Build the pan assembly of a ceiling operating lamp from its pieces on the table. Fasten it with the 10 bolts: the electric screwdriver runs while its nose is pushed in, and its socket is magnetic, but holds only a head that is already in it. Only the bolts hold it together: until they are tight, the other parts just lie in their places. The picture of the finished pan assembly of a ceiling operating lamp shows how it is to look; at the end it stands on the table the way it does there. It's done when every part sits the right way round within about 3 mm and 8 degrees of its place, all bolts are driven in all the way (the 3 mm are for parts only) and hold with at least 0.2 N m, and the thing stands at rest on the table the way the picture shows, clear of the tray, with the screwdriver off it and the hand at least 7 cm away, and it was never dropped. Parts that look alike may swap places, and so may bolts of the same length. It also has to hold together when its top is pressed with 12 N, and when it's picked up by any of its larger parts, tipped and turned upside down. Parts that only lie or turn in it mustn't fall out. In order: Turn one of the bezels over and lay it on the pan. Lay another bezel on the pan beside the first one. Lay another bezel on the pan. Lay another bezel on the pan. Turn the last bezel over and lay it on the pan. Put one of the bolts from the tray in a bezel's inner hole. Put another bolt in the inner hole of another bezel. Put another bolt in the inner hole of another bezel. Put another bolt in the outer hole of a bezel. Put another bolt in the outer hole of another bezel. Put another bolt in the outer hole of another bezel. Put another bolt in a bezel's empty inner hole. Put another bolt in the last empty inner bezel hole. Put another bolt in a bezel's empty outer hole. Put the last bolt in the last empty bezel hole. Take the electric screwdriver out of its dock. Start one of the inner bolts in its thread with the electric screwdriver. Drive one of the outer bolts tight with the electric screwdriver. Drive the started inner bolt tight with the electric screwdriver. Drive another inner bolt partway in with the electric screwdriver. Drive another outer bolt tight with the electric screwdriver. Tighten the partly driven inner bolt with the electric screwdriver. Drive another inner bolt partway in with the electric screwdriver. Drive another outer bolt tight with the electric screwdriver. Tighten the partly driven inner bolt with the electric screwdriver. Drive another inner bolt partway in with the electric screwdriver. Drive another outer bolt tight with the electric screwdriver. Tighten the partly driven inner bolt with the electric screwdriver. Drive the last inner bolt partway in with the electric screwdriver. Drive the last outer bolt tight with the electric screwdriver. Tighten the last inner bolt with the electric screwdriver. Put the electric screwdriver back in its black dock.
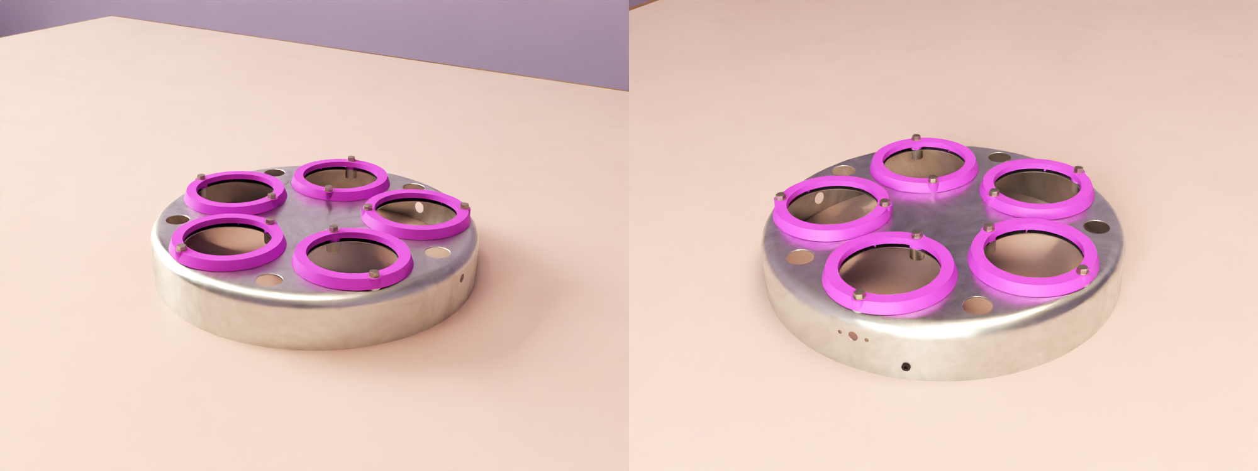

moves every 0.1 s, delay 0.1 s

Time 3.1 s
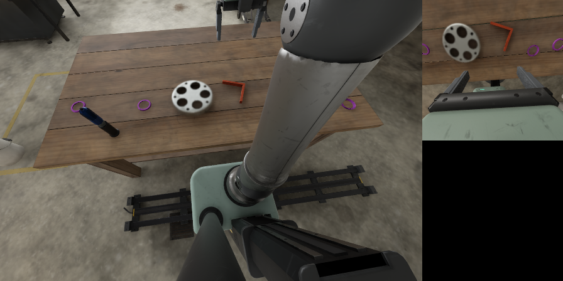C566 R519572380499600499599501515110e530514292

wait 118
R501501500500499500500
R503503500500497500500
R510509500500492500495
R519518500500485500500
R526526499500479500495
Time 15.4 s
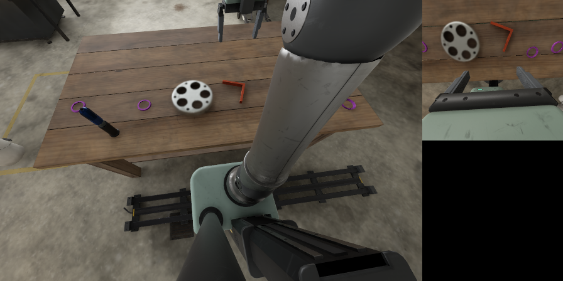C566 R521574380499600499598501521105e530514292

R530531498500474500500
R532534498500471500500
R534535499500470500500
R535536500500469500500
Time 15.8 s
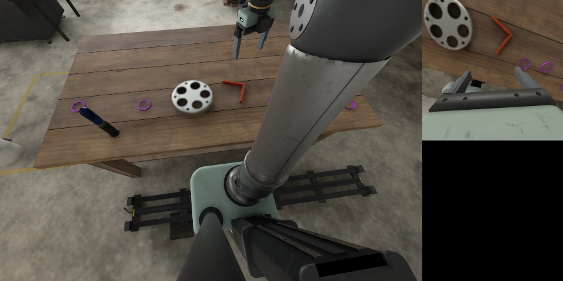C566 R534587379499600499583501556100e532514292

R536535501500469500500
R536535502501470500503
R535536501501470499500
R534535500500469499495
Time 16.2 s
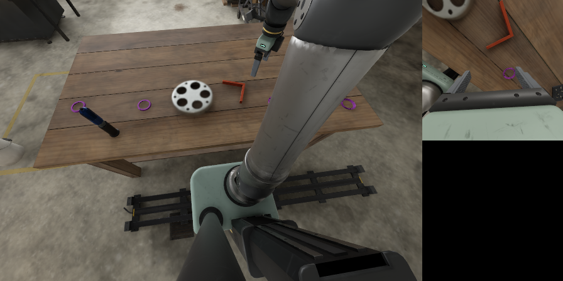C566 R554605379500600499543501590103e536516299

R534535499500469500500
R535536498500470500500
R535535498501470500500
R534535498501470500500
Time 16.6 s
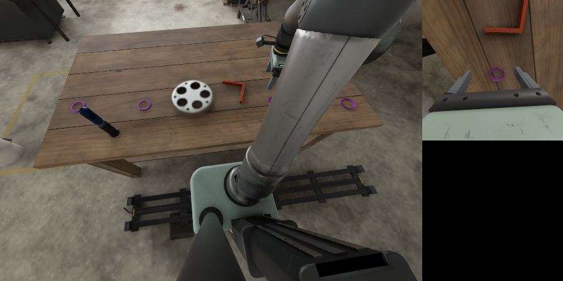C566 R570621379501600498498502600098e543520308

R534534498500470500500
R532533499500471499500
R530533501501475499500
R523530501501481500500
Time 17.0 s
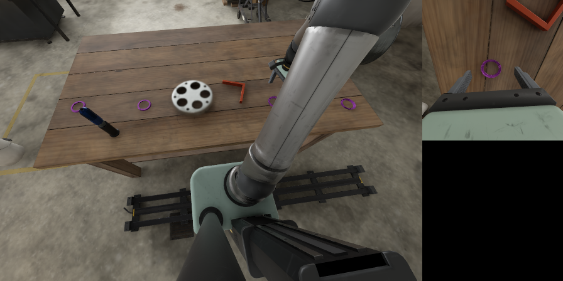C566 R586636379501600499455502589098e552526316

R514524501500489500500
R506517501500495500500
R502510501
R500505500
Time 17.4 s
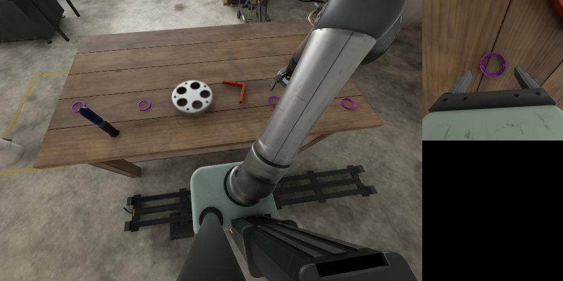C566 R591645380501600499442501582098e556529320

hold
hold
hold
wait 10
R500501500500500500497
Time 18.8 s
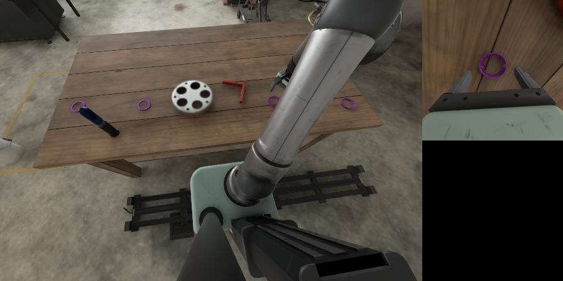C566 R591646380501600499442501582098e557529320

R501504500
R501509500500499500494
R501516500
R500518500
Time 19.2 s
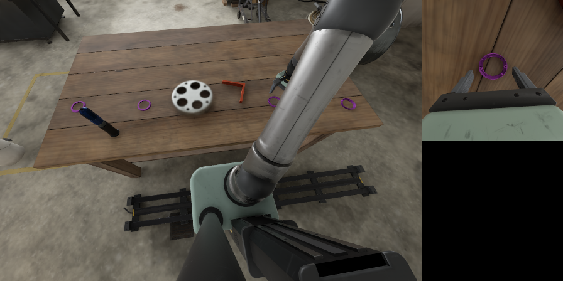C566 R592649380501600499442501581089e557530321

R500516500
R499511500
R500507500
R500504500500500500503
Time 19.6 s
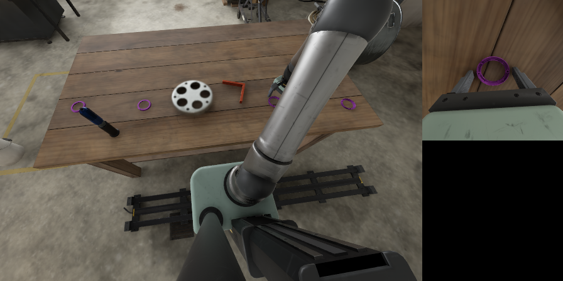C566 R591655380501600499442501581089e559533324

hold
R500502500500500500496
hold
hold
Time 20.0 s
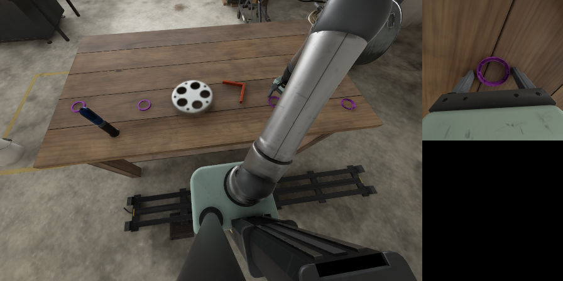C566 R592656380501600499442501581088e559533325

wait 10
R500501500500500500497
hold
R500502500500500500497
hold
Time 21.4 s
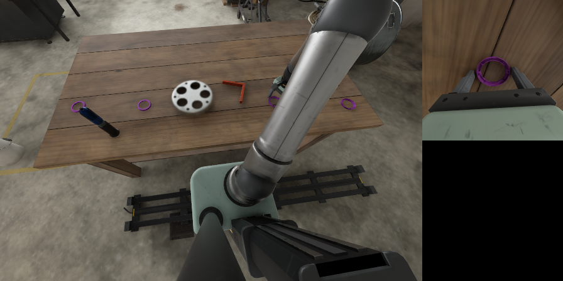C566 R592656380501600499442501581081e559533325

R500502500500500500497
hold
R500501500500500500497
hold
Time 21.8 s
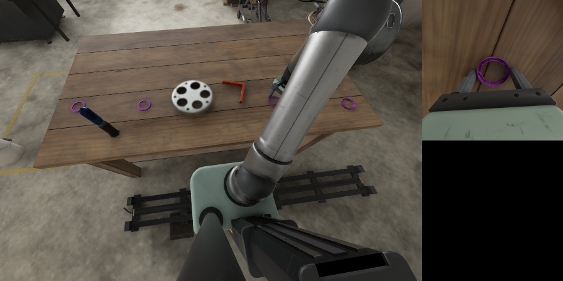C566 R592656380501600499442501581076e559533325

R500501500500500500497
hold
R500501500500500500497
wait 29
R500501500500500500496
R500501500498500502508
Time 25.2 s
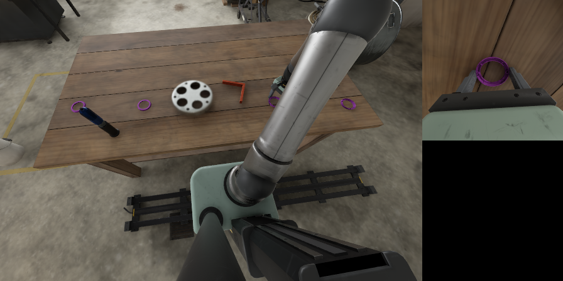C566 R592656380501600499442501581074e559533325

R500501500496500506500
R500500501491500513500e517515511
R500499501486500520500
R501499501484501524500
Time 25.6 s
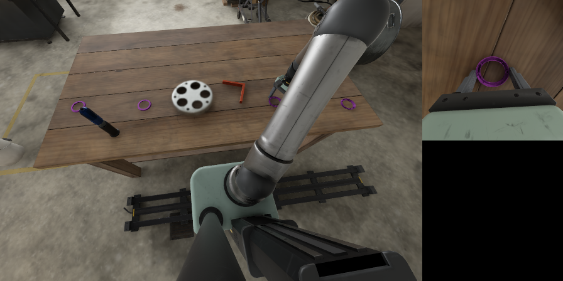C566 R592655380487599489441501581074e563536327

R501499500483501525500
R500499500482500526500
R500499500482500525500
R500499500485500522500
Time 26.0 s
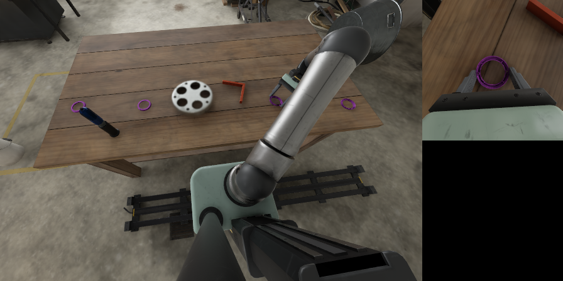C566 R592655380452581466442500581074e578554336

R499498500488500517500
R499494500493500510500e513523503
R497487501
R491478503503500495500
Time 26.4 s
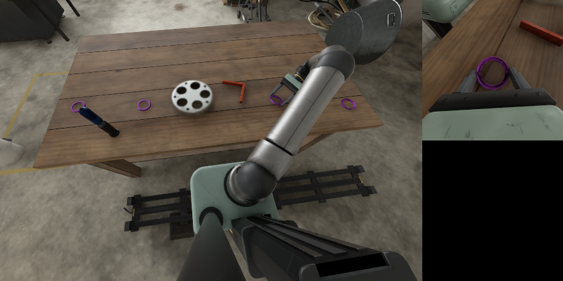C566 R591652380437563455442499581074e586569340

R482473506508500488500
R472471508511500485500
R465473510511500483500
R461474513511500483500
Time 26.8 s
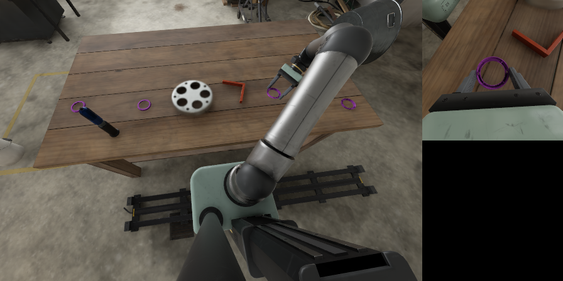C566 R582641383450579464442500581074e578553335

R461474514512500483500
R461476510513500482500
R459480504513500481500
R458488495514500480500
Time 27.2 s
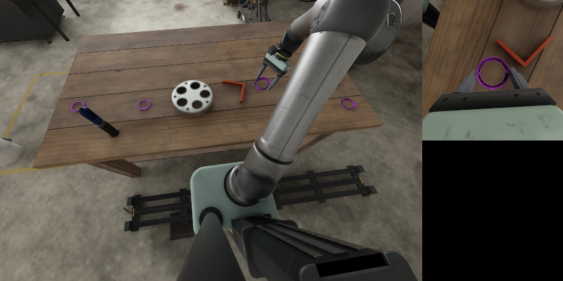C566 R564630388474594480442501581074e559534325

R457496488515500478500
R456499486515500477500
R456500487515500476500
R455501488515500477500
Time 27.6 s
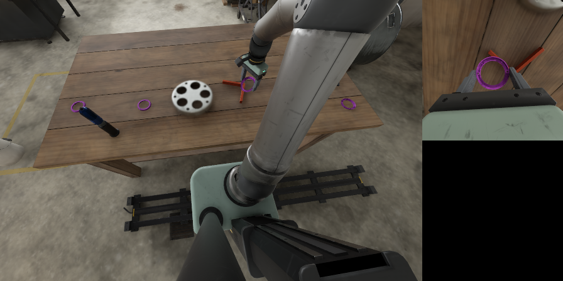C566 R545628383507600503442502582074e540520309

R453501487516500477500
R454500486516500477500
R455499484515500477500
R459502481515500479500
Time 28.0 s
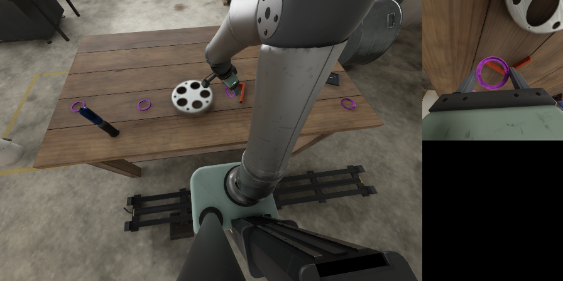C566 R525628376540588526442503582074e525517299

R464507476514500480500
R470511469513501482500
R474514465512501483500e457514506
R475516464511500484500
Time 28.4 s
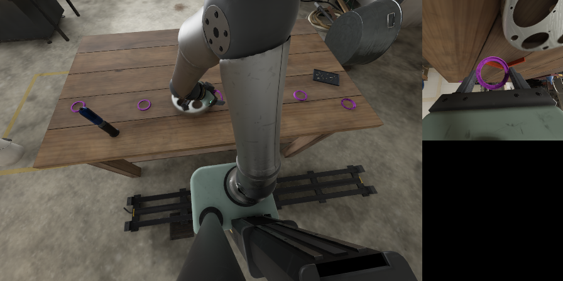C566 R508632362565563543443502582074e505522301

R475517465511500484500
R477521470509501486500
R479525476507501489500
R482522482
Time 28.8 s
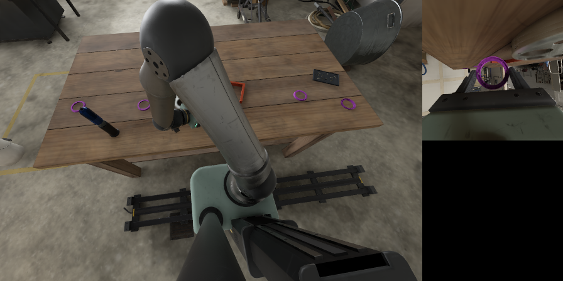C566 R499639350575543550444502583074e489530304

R483516485500500500500
R484510488497500504500
R483508490495500507500
R485507491493500511500
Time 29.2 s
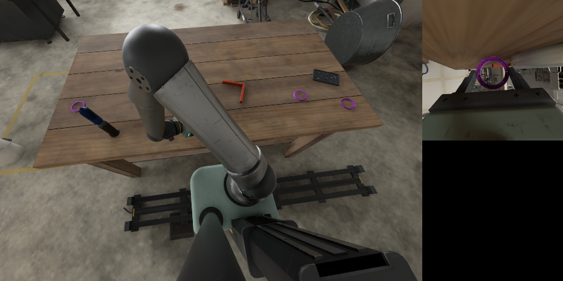C566 R490646343574546549444503583074e479537304

R487508493490500515508
R490507494488500519500
R492507494486500520500
R494507495485500521500
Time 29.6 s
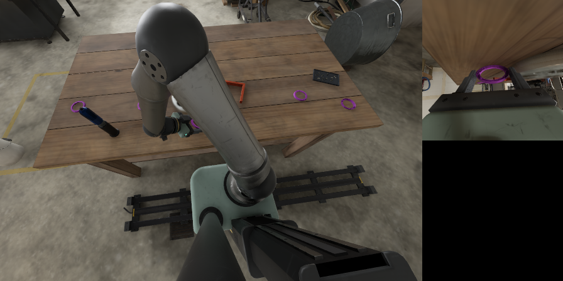C566 R486649340562567541443502582074e487531304

R495507496486500521500
R495507496486500521500
R495507496486500520500
R496506497486500520500
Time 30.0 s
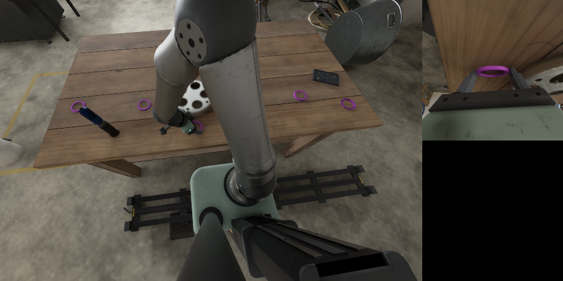C566 R484652339537590524442502582074e501524303

R496505498486500520500
R497504499487500519500
R498504499489500516500
R499504500493500511500
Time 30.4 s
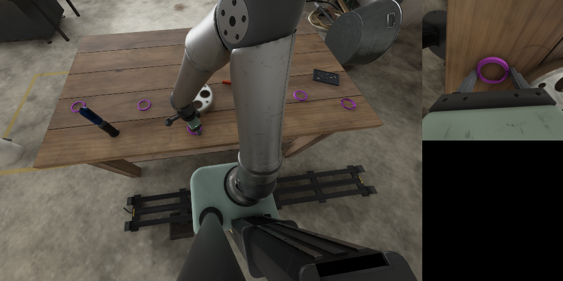C566 R482655338509599505442501581074e514521306

R500503500496500506500
hold
hold
hold
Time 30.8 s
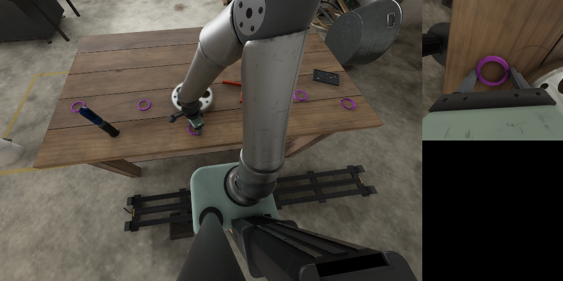C566 R482656338501600499442501581074e520521310

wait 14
R500499500
R501495501
R502484504500501500500
R502473509500502500500
R502469519500504500500
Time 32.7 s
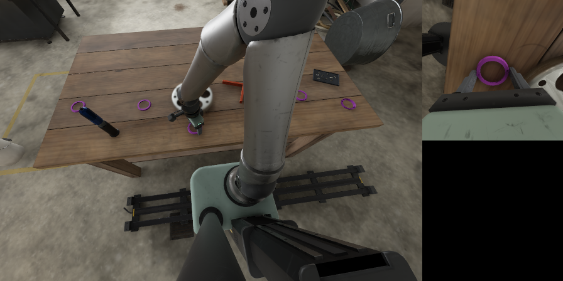C566 R483652338502600500442501582074e522520307

R502472529500507500500
R502483540500509500500
R502494547500510500500
R502502548500510500500
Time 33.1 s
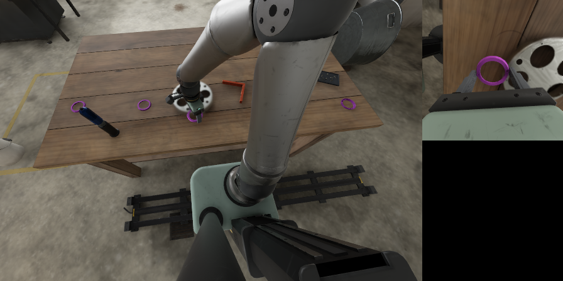C566 R483641353501600499452501588074e525520308

R502506542500509500500
R500510527501506500500
R500512513
R500509504501501500500
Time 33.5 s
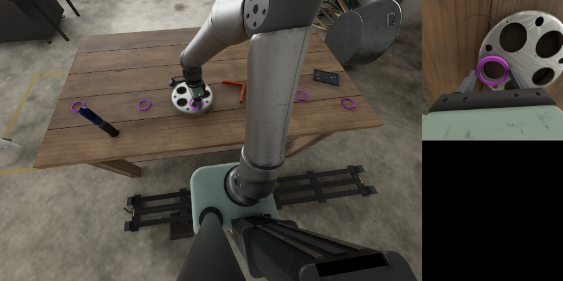C566 R484643367501600499462502592074e524525317

R500505502
R499502500
hold
hold
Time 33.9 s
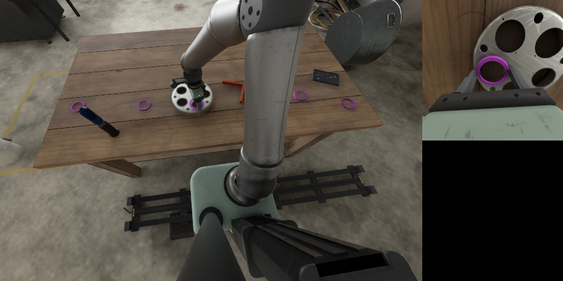C566 R484646369501600500463501593074e524526319

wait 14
R501500499
R502501499
R503501499
R502502499
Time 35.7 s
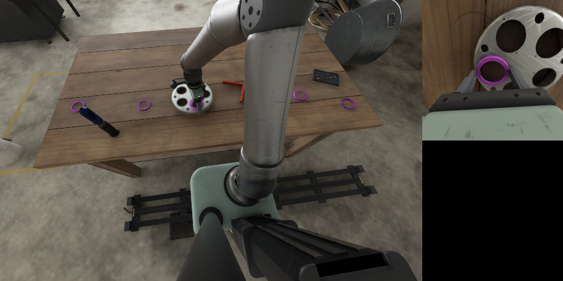C566 R484646368501600500463501593074e524526319

hold
R500501500
R500501500
hold
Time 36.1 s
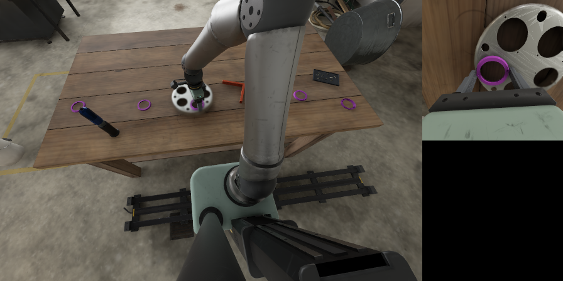C566 R484647368501600500463501593074e524526319

hold
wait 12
R500500500500501500514
R500500500500501500512
hold
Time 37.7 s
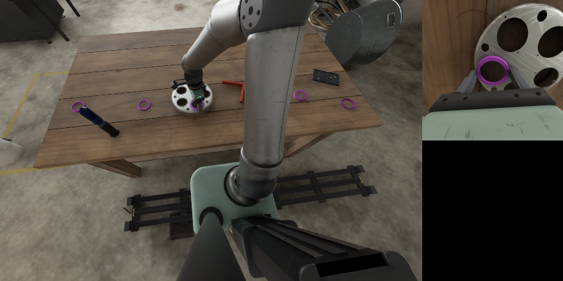C566 R484647368501600500463501593083e524526319

hold
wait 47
R500499500
R500497500
R498492500
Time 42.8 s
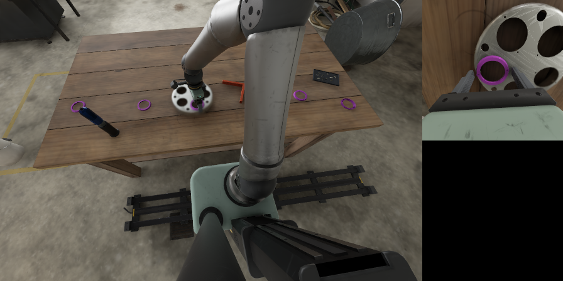C566 R484646368501600500463501593086e524526319

R496485500500500500505
R488480501500503500500
R478479503500507500510
R466481505500511500500
